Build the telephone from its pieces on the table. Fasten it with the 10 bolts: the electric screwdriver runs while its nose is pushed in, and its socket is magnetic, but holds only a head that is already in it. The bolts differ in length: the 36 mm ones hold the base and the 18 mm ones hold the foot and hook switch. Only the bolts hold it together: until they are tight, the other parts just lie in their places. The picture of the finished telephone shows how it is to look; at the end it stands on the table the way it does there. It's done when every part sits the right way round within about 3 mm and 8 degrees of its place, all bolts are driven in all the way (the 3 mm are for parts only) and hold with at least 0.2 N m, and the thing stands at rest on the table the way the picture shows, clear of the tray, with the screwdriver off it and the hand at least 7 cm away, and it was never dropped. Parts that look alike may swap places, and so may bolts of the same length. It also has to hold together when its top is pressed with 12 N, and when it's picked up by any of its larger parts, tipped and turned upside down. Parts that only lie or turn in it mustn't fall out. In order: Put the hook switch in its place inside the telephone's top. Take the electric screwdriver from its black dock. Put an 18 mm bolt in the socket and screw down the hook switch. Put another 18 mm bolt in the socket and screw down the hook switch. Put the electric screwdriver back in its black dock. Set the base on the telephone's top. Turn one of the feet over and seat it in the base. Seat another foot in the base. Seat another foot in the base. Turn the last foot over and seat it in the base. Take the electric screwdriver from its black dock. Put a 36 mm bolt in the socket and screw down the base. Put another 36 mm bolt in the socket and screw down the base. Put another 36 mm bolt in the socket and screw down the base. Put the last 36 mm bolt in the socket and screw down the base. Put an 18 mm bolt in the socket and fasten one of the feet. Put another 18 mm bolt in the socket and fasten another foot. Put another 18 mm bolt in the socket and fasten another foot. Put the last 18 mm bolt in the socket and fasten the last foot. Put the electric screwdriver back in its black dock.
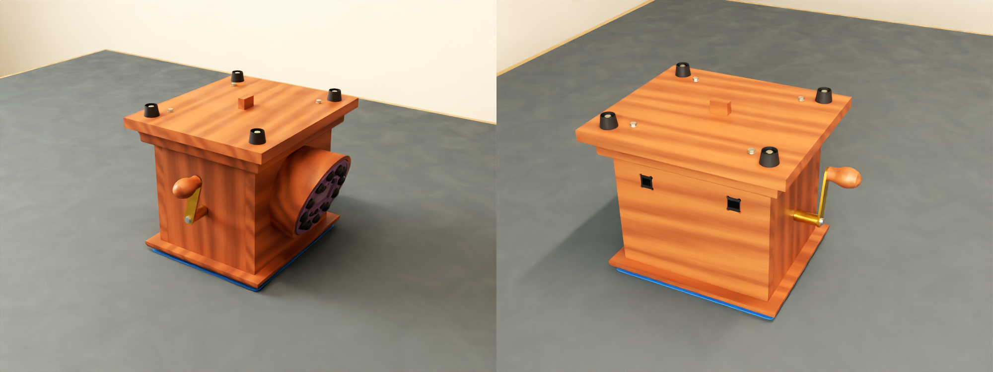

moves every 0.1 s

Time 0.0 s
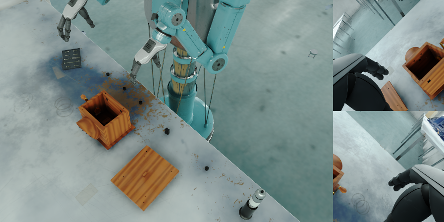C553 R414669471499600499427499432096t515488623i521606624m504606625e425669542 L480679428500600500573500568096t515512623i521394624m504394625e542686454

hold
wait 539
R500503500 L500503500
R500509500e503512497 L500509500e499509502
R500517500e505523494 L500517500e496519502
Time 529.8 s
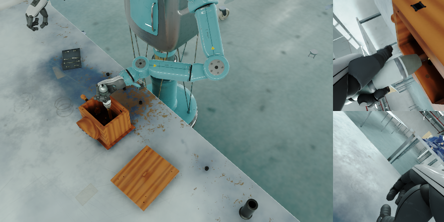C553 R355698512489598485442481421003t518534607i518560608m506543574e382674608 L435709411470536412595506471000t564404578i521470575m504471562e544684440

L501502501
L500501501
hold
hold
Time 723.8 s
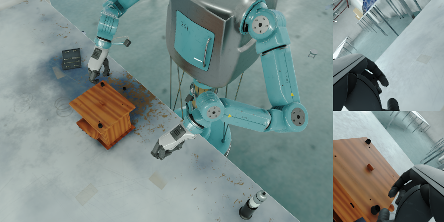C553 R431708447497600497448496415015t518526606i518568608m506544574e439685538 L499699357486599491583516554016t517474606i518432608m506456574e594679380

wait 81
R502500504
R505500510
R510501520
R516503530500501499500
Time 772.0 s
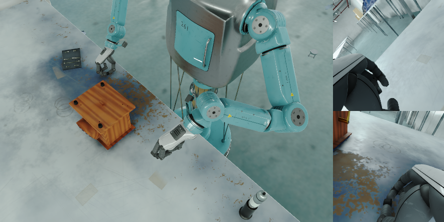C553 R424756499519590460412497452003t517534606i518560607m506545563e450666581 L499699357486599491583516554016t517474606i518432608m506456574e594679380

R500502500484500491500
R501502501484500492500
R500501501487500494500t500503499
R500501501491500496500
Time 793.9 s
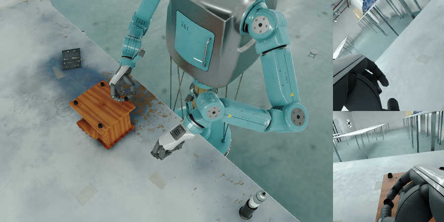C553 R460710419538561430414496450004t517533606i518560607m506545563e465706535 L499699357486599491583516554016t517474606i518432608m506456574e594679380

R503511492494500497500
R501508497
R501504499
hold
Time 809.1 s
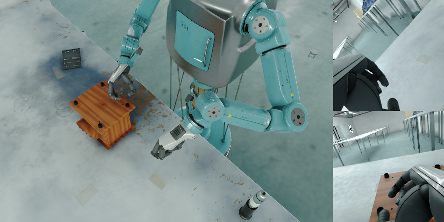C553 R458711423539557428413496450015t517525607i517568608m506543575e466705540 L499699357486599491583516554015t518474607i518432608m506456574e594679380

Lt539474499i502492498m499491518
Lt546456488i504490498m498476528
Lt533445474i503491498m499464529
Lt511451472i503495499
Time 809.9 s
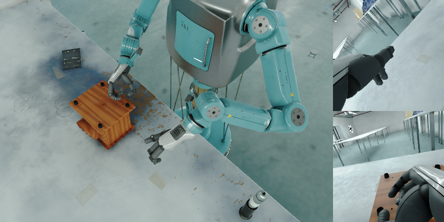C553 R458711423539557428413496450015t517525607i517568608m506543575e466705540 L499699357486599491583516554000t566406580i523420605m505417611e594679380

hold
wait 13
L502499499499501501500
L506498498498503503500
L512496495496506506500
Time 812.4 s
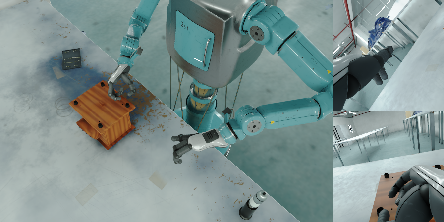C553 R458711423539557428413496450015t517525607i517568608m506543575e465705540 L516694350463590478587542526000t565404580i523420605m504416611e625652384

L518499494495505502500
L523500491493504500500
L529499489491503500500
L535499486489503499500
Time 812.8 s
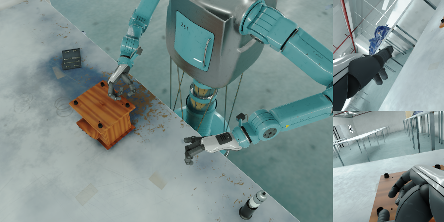C553 R458711423539557428413496450015t517525607i517568608m506543575e465705540 L525693347460587472588546516000t565404580i523420605m504416611e632651389

L541499481486502497500e521515530
L544500478484501495500
L542501478483500493500
L540502479482498491500
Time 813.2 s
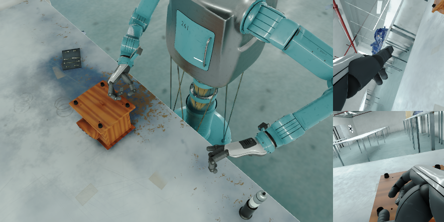C553 R458711423539557428413496450015t517525607i517568608m506543575e465704540 L543692338464581454591542505000t565404580i523420605m504416611e639657402

L537502479482497491500e509514522
L535502481483497491500e505519521
L532503482484497490500
L530503483484497490500
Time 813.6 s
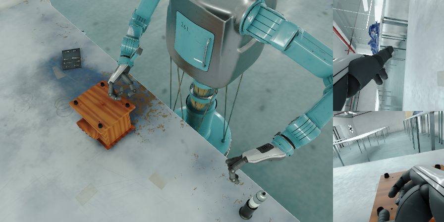C553 R458711423539557428413496450015t517525607i517568608m506543575e465705540 L556693331475573436595532500000t565404580i523420605m504416611e642664411

L528505484484498490500
L526506485484498490500
L526507485484498490500
L524508487485498490500
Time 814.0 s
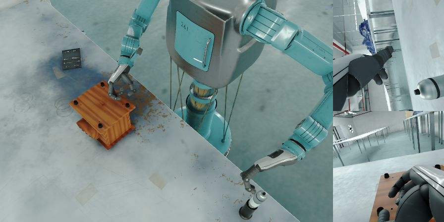C553 R458711423539557428413496450015t517525607i517568608m506543575e465705540 L570694323489557419599515497000t565404580i523420605m504416611e643665416

L521509489486498492500e500506510
L516509491489499494500e498510509
L510508494493500496500
L504507497e497509503
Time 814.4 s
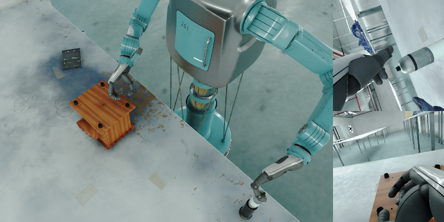C553 R458711423539557428413496450015t517525607i517568608m506543575e465705540 L577698319495544410600505497000t565404580i523420605m504416611e643668419

L501503499499500499500
hold
hold
hold
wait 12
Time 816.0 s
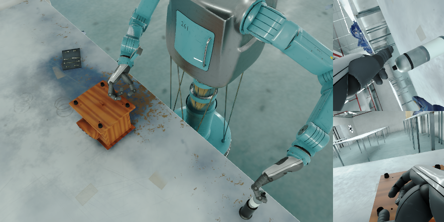C553 R458711423539557428413496450015t517525607i517568608m506543575e465705540 L577698319495544410600504497000t565404580i523420605m504416611e643669419

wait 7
L500503500
L500507500
L500514499
L501520499500500501500e497506499
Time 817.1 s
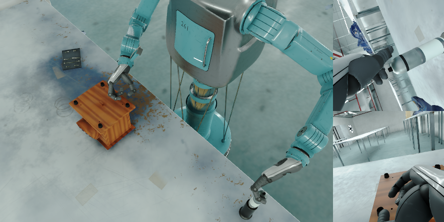C553 R458711423539557428413496450015t517525607i517568608m506543575e465705540 L578701319496544410600504497000t565404580i523420605m504416611e642670419

L500526500e493515503
L500529500
L500528500
L501528500
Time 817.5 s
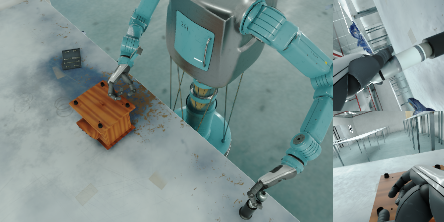C553 R458711423539557428413496450015t517525607i517568608m506543575e465705540 L578713318495543410600505497000t565404580i523420605m504416611e639677420

L500526500
L499523501i500504498m500505498
L500516500i500506495m500507495
L500511500t498499500i500507495m500507495
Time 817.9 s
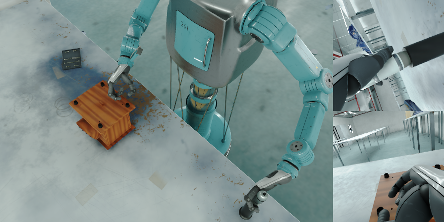C553 R458711423539557428413496450015t517525607i517568608m506543575e465705540 L578722318495543410600505497000t565404580i523423603m504420609e633685423

L500506500t497499500i500506497m500506497
Lt497499500i500505497m500506497
Lt497499500
Lt497499499i500504498m500504497
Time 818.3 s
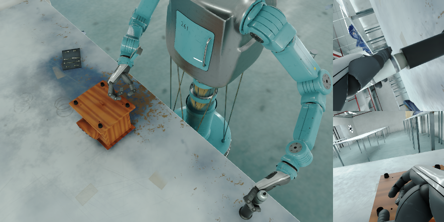C553 R458711423539557428413496450015t517525607i517568608m506543575e465705540 L577723318495543410600505497000t561403579i522429599m504427604e632687423

Li500505497m500505497
Li500506496m500506496
Li500506496m500506495
Li500506495m500506495
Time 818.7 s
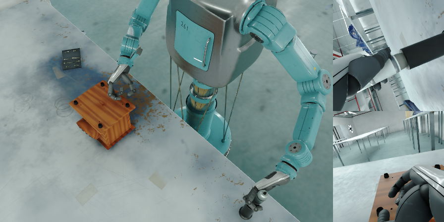C553 R458711423539557428413496450015t517525607i517568608m506543575e465705540 L577723318495543410600505497000t559402578i522432598m504434599e632687423

Li500504497
Li500506496m501505495
Li500506495m501505495
Li500506495m500505495
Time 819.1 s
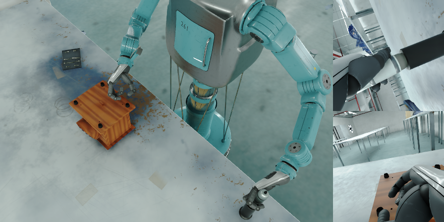C553 R458711423539557428413496450015t517525607i517568608m506543575e465705540 L577723318495543410600505497000t559402578i522436596m505439593e632687423

L503502500501501500500i500505496m500504496
L502502500t501501501m500503496
L500501500t504502501i500504496m500503496
L499501499t505502501i500504496m500503496
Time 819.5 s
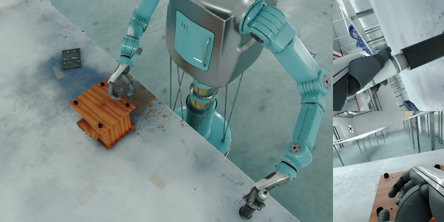C553 R458711423539557428413496450015t517525607i517568608m506543575e465705540 L576723318495544410600505497000t561403579i522438596m505443589e632686423

L498501499i500504496m500503496
L497501498t502501501i500504496m500503496
L496500498i500504496m500502496
L495500498i500504496m500502495
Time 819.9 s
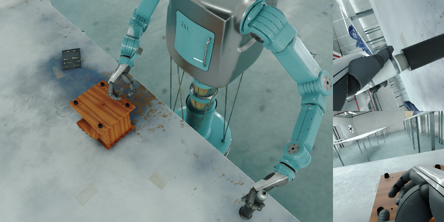C553 R458711423539557428413496450015t517525607i517568608m506543575e465705540 L575723318495544410600505496000t565405579i522442594m505446586e632686421

L495500498i500504496m500502495
L495500498i500504496
L494500498i500504496m500502495
L494500497i500503496m500502495
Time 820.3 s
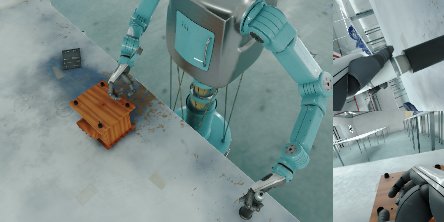C553 R458711423539557428413496450015t517525607i517568608m506543575e465705540 L573723317494544410600505496000t566405579i522447592m505449584e632686420

L494500497i500503496
L494500497i500503496m500502495e502495492
L495500497i500503496
Li500503495m500502495
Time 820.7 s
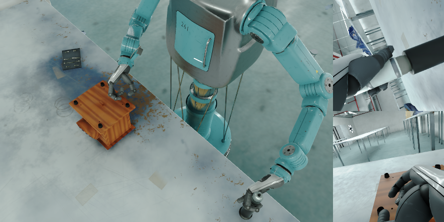C553 R458711423539557428413496450015t517525607i517568608m506543575e465705540 L571723316494544410600505496000t566405579i522450590m505452582e632685418

L498500499i500503495
Li500503495m500501495
Li500503495m500501495
Li500503495m500501495
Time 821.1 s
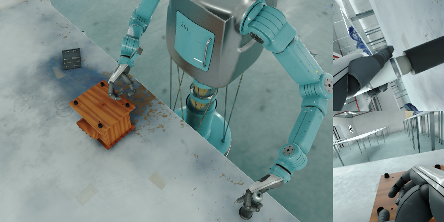C553 R458711423539557428413496450015t517525607i517568608m506543575e465705540 L571723316494544410600505495000t566405579i522453589m505454580e632685417

Li500503495m500501495
Lm500501494
Li500503495
Lm500501494
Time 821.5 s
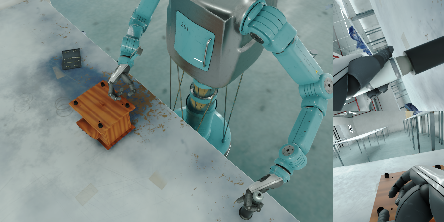C553 R458711423539557428413496450015t517525607i517568608m506543575e465705540 L571723316494543410600505495000t566405579i521455587m505456579e631685418

Li500503495
Li500502494m500500494
Li500502494m500500494
Li500502494m500500494
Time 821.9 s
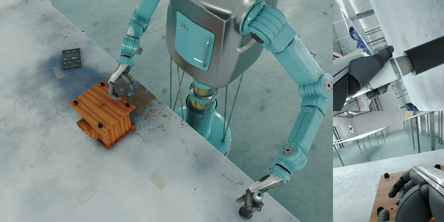C553 R458711423539557428413496450015t517525607i517568608m506543575e465705540 L571723316494543410600505495000t565405580i521457586m505458578e631685418

Li500502494m500500494
Li500502494m500500494
Li500502494m500500494
Li500502494m500500494
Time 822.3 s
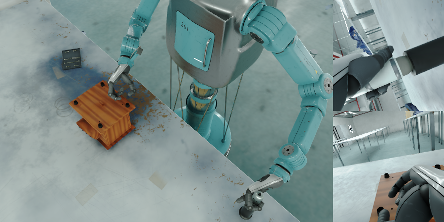C553 R458711423539557428413496450015t517525607i517568608m506543575e465705540 L571723316494543410600505495000t565405579i521458585m505459577e631685418

Li500502494m500500493
hold
Li500502494
Li500502494m500499493
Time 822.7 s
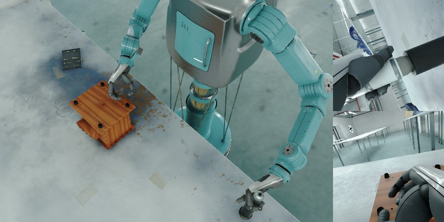C553 R458711423539557428413496450015t517525607i517568608m506543575e465705540 L571723316494543410600505495000t565404579i521460584m505461575e631685418

L500500498m500499493
L500498498i500502494m500499493
L501494498i500502494m500499493
L501489499i500502493
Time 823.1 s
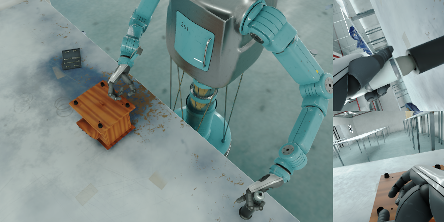C553 R458711423539557428413496450015t517525607i517568608m506543575e465705540 L571722316494543410600505496000t565404579i521461583m505462574e632684417

L500486499m500499493e509484493
L500483500e505491498
L501479500
L501474500i500501493m500499493e504496501
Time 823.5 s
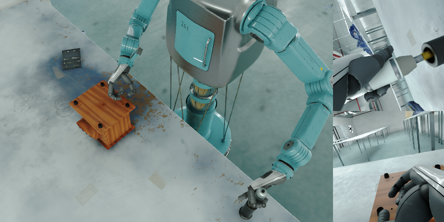C553 R458711423539557428413496450015t517525607i517568608m506543575e465705540 L571714316494543410600505496000t565404579i521462582m505463573e635680416

L501469499
L501467500
L500466500i500501493m500499493
L500468501
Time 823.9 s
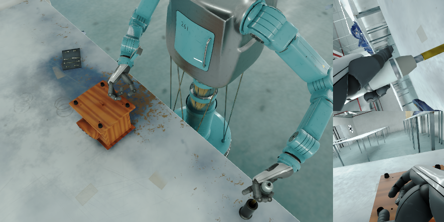C553 R458711423539557428413496450015t517525607i517568608m506543575e465705540 L571701316494543410600505496000t565404579i521463582m505464572e636678416

L500473501501500500500
L500480500i500501493m500498493
L500488499
L500495500
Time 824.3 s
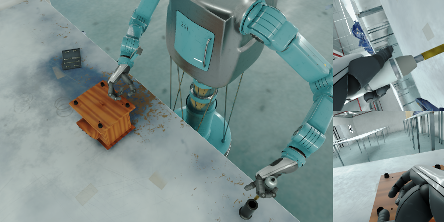C553 R458711423539557428413496450015t517525607i517568608m506543575e465705540 L571694316494544410600505496000t565404579i521464581m505464572e637676415

Lm500498493
Li500501493
L500499500
hold
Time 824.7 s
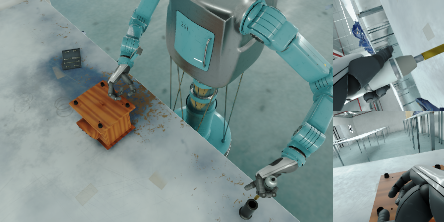C553 R458711423539557428413496450015t517525607i517568608m506543575e465705540 L571693316494544410600505496000t565404579i521464581m505464572e637676415

Lm500498493
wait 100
R500499500
R500493500
R500487500
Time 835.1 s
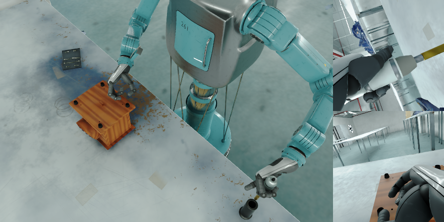C553 R458710423539557428413496450015t517525607i517568608m506543575e465705540 L571693316494544410600505496000t565404579i521464580m505464571e637676415

R500489501
hold
hold
R500500500
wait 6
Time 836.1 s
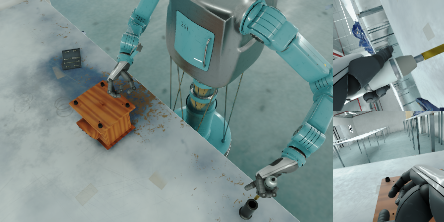C553 R458707423539557428413496450015t517525607i517568608m506543575e464705540 L571693316494544410600505496000t565404579i521464580m505464571e637676415

B500494500
B500483500
B500471500
B501460500
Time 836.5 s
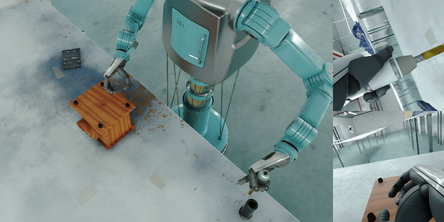C553 R454707428539557428413496450015t517525607i517568608m506543575e460705544 L567694320494544410600505496000t565404579i521464580m505464571e633676420

B501451500
L499499501 B501445500
R499500501 B501440500
B501436500
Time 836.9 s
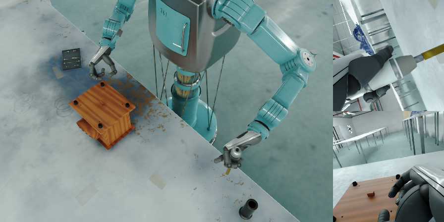C553 R435707448539557428413496450015t517525607i517568608m506543575e443705561 L547694340494544410600505496000t565404579i521464580m505464571e616676437

B501435500
B501438500
B501442501
B501447501
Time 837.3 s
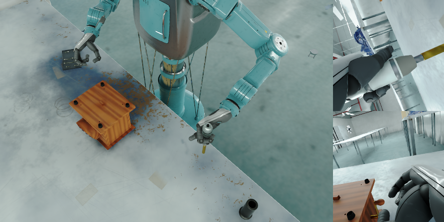C553 R416707467539557428413496450015t517525607i517568608m506543575e424705581 L529693360495544410600505496000t565404579i521464580m505464571e597677458

B501455500
B500465500
B500476500
B500487500
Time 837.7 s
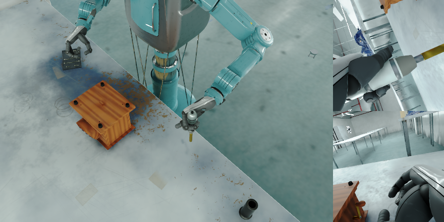C553 R407707477539557428414496450015t517525607i517568608m506543575e413705593 L520693370495544410600505496000t565404579i521464580m505464571e586677470

hold
hold
hold
hold
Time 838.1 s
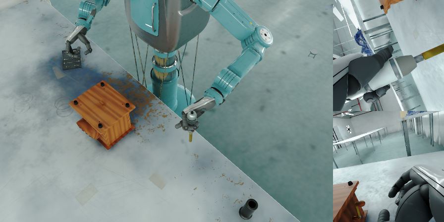C553 R407707477539557428413496450015t517525607i517568608m506543575e412705594 L519694370495544410600505496000t565404579i521464580m505464571e585677470

hold
hold
hold
hold
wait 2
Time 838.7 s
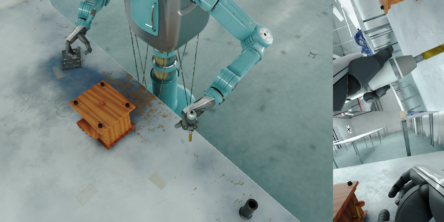C553 R406707477539557428413496450015t517525607i517568608m506543575e412705594 L519693370495544410600505496000t565404579i521464580m505464571e585677470

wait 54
R500501501 L497499501
R499502502501499501500 L491497503
R498504505503498501500t500501500 L481495506500501500500m500498493
R496506507504497502500 L470492509
